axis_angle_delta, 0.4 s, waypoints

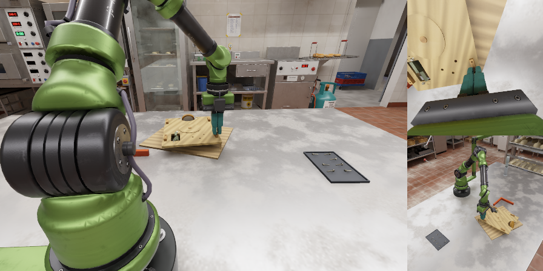R 403 -182 63, 0 0 -100, 7 -100 0, 5. Camera -174 -122 314, 90 -2 -43, -3 -100 -1

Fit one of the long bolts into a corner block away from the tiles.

position: 0.1 0.0 -0.2; rotation: -0.01 0.00 -1.00 39.4; gripper: 0.6
